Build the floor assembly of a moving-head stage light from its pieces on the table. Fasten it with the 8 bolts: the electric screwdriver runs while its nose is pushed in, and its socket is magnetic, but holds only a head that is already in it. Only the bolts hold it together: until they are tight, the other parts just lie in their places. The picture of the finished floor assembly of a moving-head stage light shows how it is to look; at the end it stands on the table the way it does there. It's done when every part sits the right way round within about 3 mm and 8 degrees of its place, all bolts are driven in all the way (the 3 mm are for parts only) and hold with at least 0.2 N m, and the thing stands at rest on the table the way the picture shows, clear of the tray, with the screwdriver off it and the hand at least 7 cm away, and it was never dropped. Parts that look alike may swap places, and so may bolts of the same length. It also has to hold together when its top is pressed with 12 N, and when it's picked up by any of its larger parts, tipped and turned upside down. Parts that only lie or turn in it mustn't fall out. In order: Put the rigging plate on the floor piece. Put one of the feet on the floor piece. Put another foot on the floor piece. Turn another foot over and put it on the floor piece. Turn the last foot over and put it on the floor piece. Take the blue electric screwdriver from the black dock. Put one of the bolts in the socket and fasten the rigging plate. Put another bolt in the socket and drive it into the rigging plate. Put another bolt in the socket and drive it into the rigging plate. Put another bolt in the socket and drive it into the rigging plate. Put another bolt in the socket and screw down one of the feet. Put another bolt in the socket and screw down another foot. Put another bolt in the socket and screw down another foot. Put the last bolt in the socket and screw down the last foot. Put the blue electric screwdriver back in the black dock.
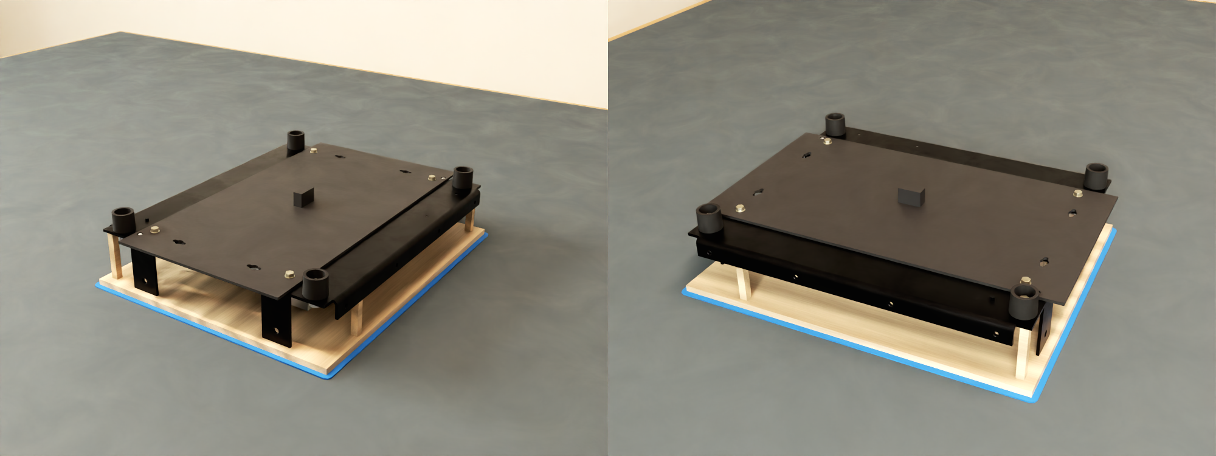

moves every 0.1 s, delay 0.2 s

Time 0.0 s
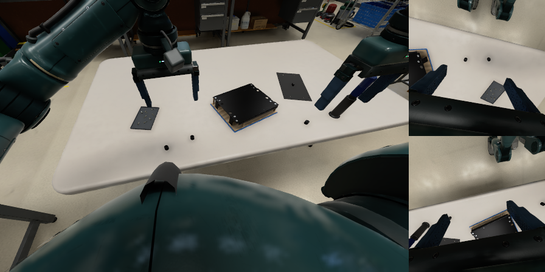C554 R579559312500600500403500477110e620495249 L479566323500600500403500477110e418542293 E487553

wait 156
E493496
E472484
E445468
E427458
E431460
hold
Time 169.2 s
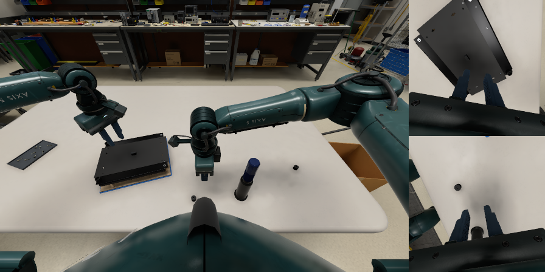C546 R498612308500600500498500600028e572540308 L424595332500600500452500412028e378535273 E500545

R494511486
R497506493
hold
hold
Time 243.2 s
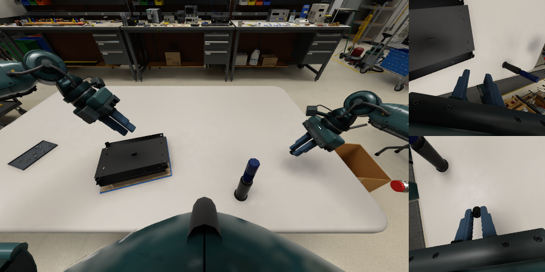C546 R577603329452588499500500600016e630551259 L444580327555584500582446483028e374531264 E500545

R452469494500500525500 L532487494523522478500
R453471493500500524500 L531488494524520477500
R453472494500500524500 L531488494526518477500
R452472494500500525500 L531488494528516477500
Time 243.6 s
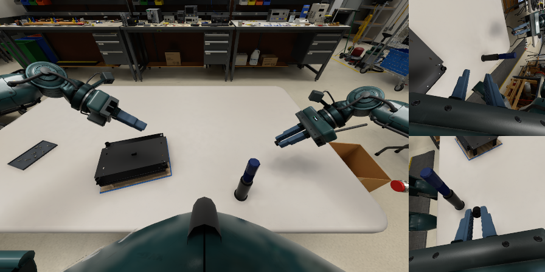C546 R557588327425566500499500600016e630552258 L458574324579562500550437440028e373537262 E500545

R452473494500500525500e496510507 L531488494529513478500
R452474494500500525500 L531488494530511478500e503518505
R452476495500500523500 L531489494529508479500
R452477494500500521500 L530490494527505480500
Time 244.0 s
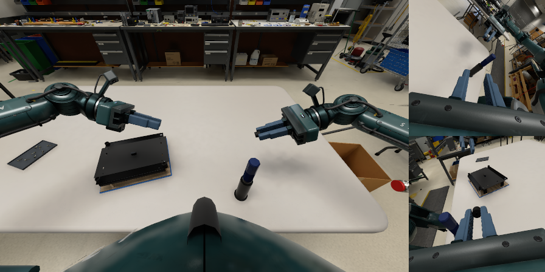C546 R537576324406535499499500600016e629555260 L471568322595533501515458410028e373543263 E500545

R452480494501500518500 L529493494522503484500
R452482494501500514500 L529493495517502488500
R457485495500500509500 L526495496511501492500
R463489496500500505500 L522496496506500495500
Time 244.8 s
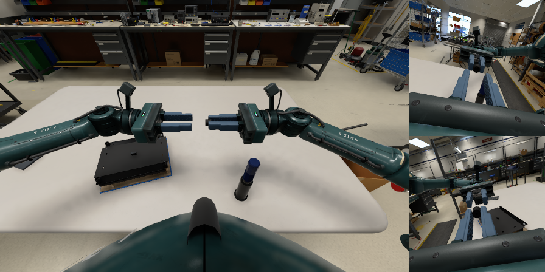C546 R502562320400499499499500600016e617569274 L493563319600500500500500400028e379558271 E500545

hold
R500500500
hold
hold
hold
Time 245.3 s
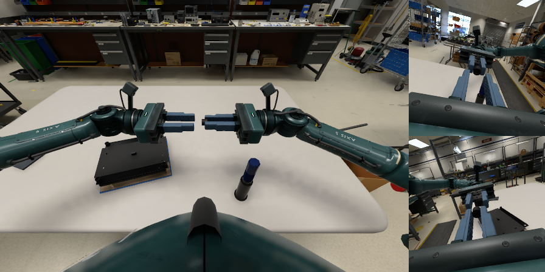C546 R501562320400499499499500600016e616569276 L494563319600500501501500400028e380557272 E500545

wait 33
L502500500
L504500500
L506500500
L508500500
L510499500
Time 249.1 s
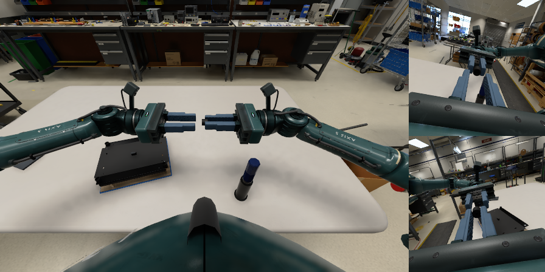C546 R501562320400499499499500600016e616569276 L495563319600501501501500400028e380558273 E500545

L510499500
L508500500
L506501500
L504500500
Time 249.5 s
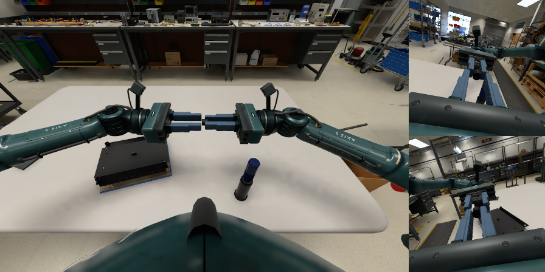C546 R501562320400499499499500600016e616569276 L499563319600501500500500400028e382558275 E500545

L502500500
hold
L500500500500500500472
hold
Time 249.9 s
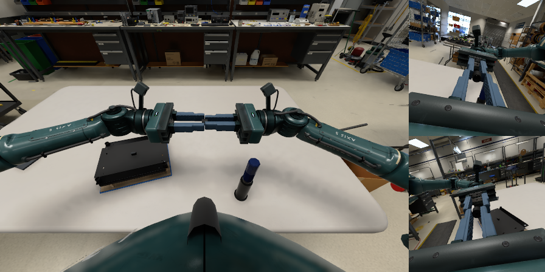C546 R501562320400499499499500600016e616569276 L500563319600501500500500400028e383559277 E500545

hold
hold
hold
hold
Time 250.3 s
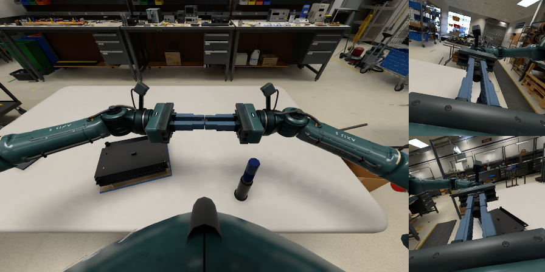C546 R501562320400499499499500600016e616569276 L500563319600501500500500400016e383559277 E500545

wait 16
R500500500500500500514
R500500500500500500512
hold
hold
hold
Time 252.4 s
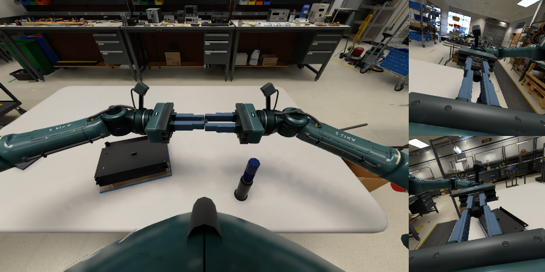C546 R501562320400499499499500600028e616569276 L500563319600501500500500400015e383559277 E500545

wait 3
R502500500
R505500500 L499500500
R511500501500500498500e507492496 L497501501501500501500
R518501501500500495500 L492502503502500503500
R527503503500500490500 L486505508506500507500
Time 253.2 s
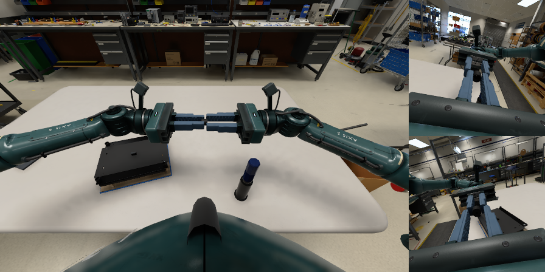C546 R502562320400499499499500600028e617569275 L500563319600501500500500400015e383559277 E500545

R536508505500500482500 L480509515510501513500
R543513507500500474500 L476515522514502519500
R549518509500499466500 L473521528519504525500e502469508
R554522511499500461500 L472526532521507529500
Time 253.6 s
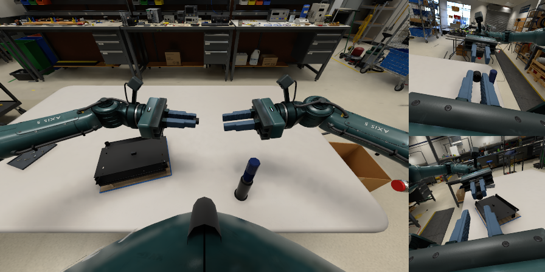C546 R515564321402520499499500600028e623560271 L493566324599515500499511401015e381554276 E500545

R556524512499500460500 L471529533520509530500
R558527512500500459500 L470531533519511530500
R558528511500500459500 L470531533519514530500
R558528510500500460500e494484511 L470532533517516530500
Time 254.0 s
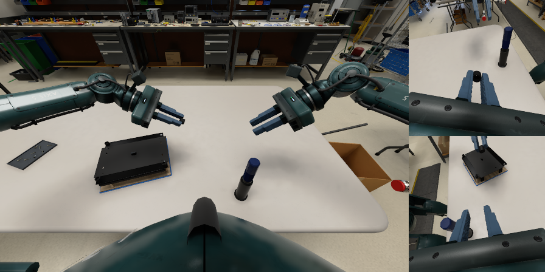C546 R538574326427569499499500600028e626546269 L481577337584553500478535409015e383542280 E500545

R556528510500500461500 L470532532515517530500
R552527510500500465500 L469533532514519530500
R542526507500499473500 L469532531511520530500
R532522505500499482500 L470532530509521530500
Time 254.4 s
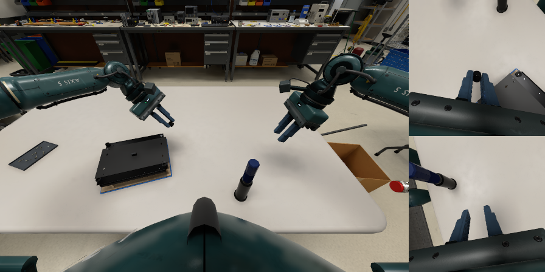C546 R562587330476597500500500600028e624541273 L467592351553585500441537428015e393537290 E500545

R520517503500499490500 L472532528506520527500
R510511502 L474532525504518523500
R503505501 L479530521502513517500
L485525517501509511500
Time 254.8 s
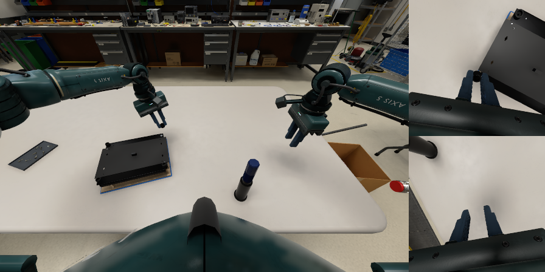C546 R574595332499600500499500600028e623542274 L454605364515599500413513453015e407536299 E500545

L491517511
L495511505500501502500
hold
L501502500
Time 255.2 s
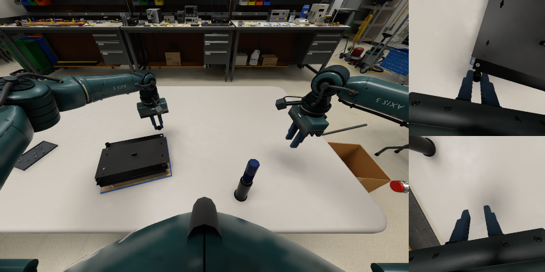C546 R575596333499600500499500600028e623542274 L448614371501600500407501463015e416540304 E500545

R500500500
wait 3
L500500500
hold
hold
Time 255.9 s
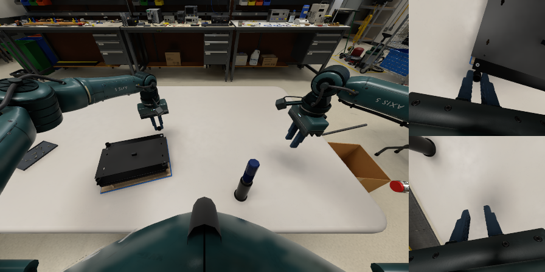C546 R575596333499600500499500600028e623542274 L448615371500600500407500463015e417541304 E500545

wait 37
L500501500
L501503498
L501505497
L501505497
L501505497
L502505497
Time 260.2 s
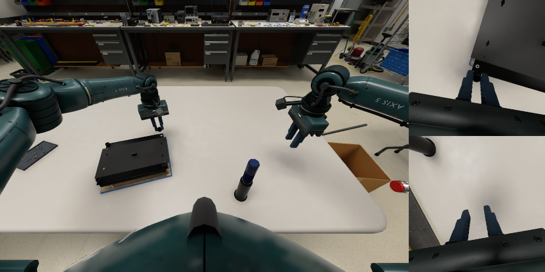C546 R575596333499600500499500600028e623542274 L448616370500600500407500463015e416541304 E500545

L502505497
L501505498
L500506499
L500506500
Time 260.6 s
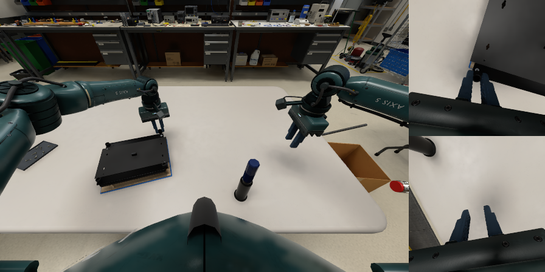C546 R575596333499600500499500600028e623542274 L449618369500600500407500463015e416542304 E500545

L500506500
L500505500
L500505500
L500504500
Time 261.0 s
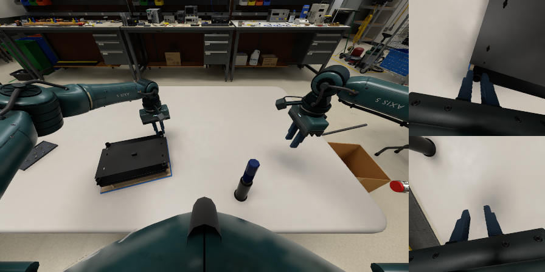C546 R575596333499600500499500600028e623542274 L449620369500600500407500463015e416544304 E500545

L500503500
L500502500
L500502500
L500503500
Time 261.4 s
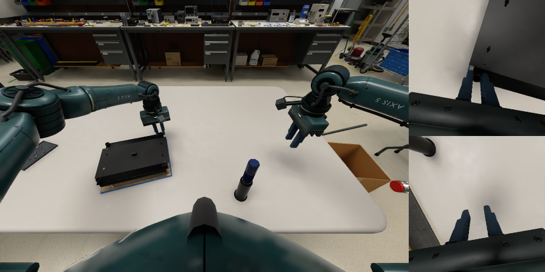C546 R575596333499600500499500600028e623542274 L449622369500600500407500463015e416545304 E500545

L500500500
hold
hold
hold
hold
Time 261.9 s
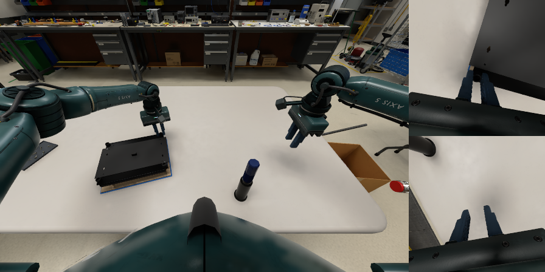C546 R575596333499600500499500600028e623542274 L449622369500600500407500463015e417545304 E500545

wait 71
R499498499500502500520 L500500500500500500514
R498494498500505500500 L500500500500500500513
R494487496500511500500
R489481492500519500500
R482477488500525500500
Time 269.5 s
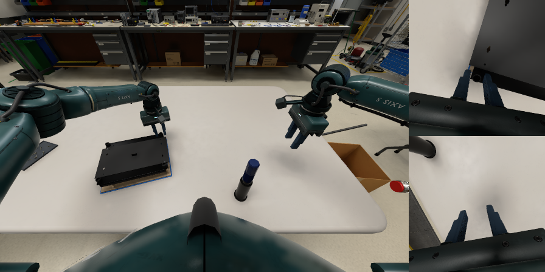C546 R574595332499600500503500600042e623542274 L449622369500600500407500463028e416545304 E500545

R476475483500530500500
R471476479500534500500 L500499500
R468479477499535500500 L500497500
R466483476499535500500 L500492500
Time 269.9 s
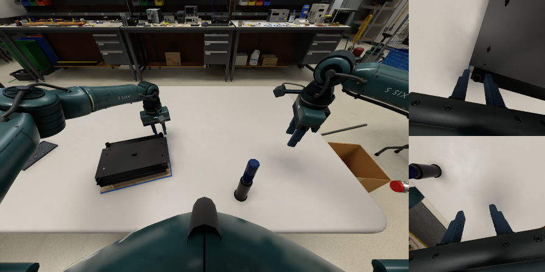C546 R567585327499600501537500593048e622539275 L449622369500600500407500463028e416545304 E500545

R464485475500535500500e488487514 L499485499
R464488475499534500500 L497478495
R463492475499534500500 L493471489
R466496476500529500500 L488468483
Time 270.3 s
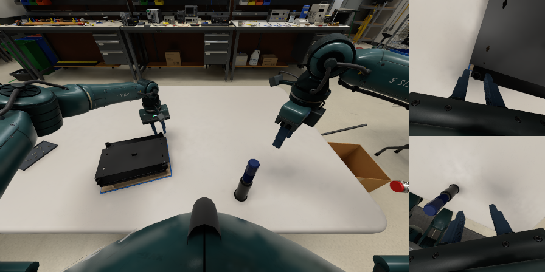C546 R554578317500600501577500563048e618535280 L448619368500600500407500463028e416543303 E500545

R471500479500522501500 L483468475
R477502483499516501500 L480471468
R485503488499509500500 L477475463
R492503494500503500500 L476481461
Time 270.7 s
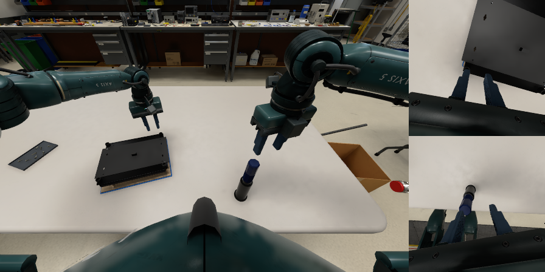C546 R540575307500600501597500526048e611531288 L444606361500600500407500463028e405534298 E500545

R496502497 L475486459
L475491461e468495466
L477496465
L482500472
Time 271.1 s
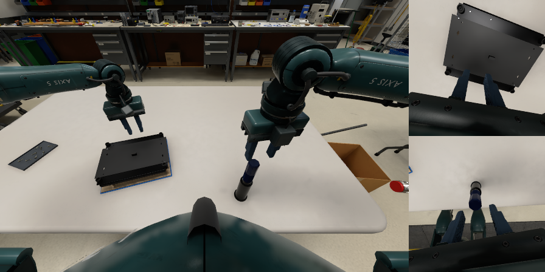C546 R535577303500600500598500518048e608530290 L434597345500600501407501463028e389530285 E500545

L488503482
L493503490
hold
L499500499500500500500
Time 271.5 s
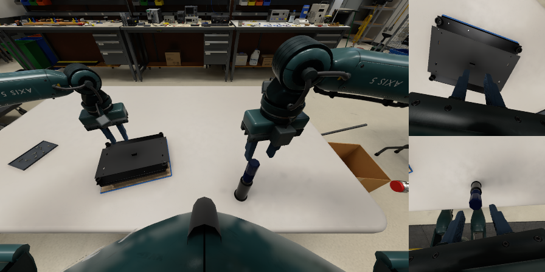C546 R535576303500600500598500518048e608530290 L426596333500600501407501463028e380530274 E500545

L500500500
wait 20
R500502501500501500500
R499504501500503500500
R499508501500505500500
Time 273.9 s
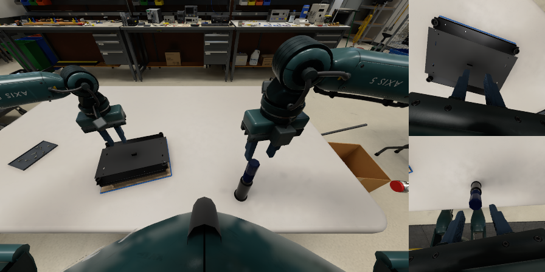C546 R535576303500600500598500518048e608530290 L425596332500600500407501463028e379530273 E500545

R499512501500507500500e500502501
R499518500500507500500
R498522501500506500500
R499527500500504500500
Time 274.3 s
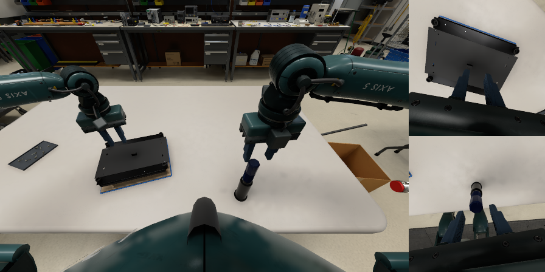C546 R535580303500600500599500511048e608532291 L425597332500600500407501463028e379530273 E500545

R499527500500503500500
R500527500
R500525500
R500521500
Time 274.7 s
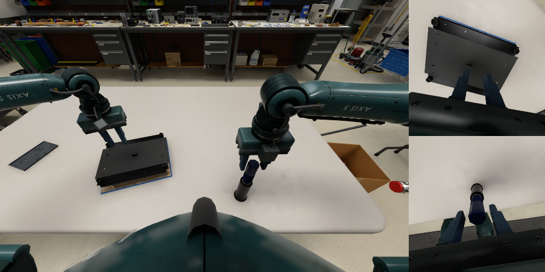C546 R534591303500600500600500504048e608537292 L425597332500600500407500463028e379530273 E500545

R500516499
R500511500
R501506500
hold
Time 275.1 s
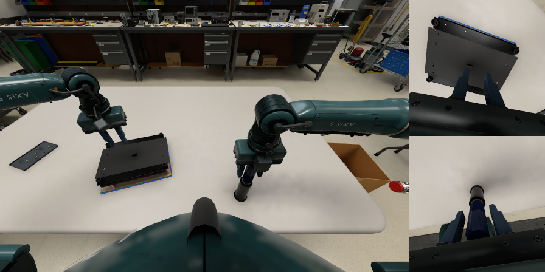C546 R534600303500600500600500504048e607542292 L425597332500600500407501463028e379530273 E500545

R500501500
R500500500500500500460
R500500500500500500460
R500500500500500500460
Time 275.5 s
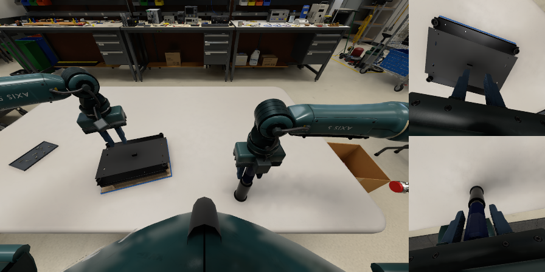C546 R534602303500600500600500504048e608543292 L425597332500600500407501463028e379530273 E500545

R500500500500500500465
hold
hold
hold
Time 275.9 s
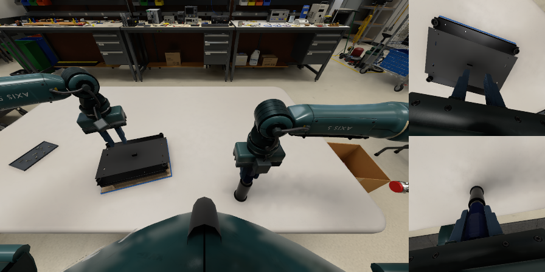C546 R534602303500600500600500504029e608543292 L425597332500600500407501463028e379530273 E500545

hold
hold
R500500500
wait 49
L500500500500500500482
R500499500 L499501503500497500500
R500497500 L499502506500492500500
R500491500 L498505511500485500500
R500485500 L497509516500478500500
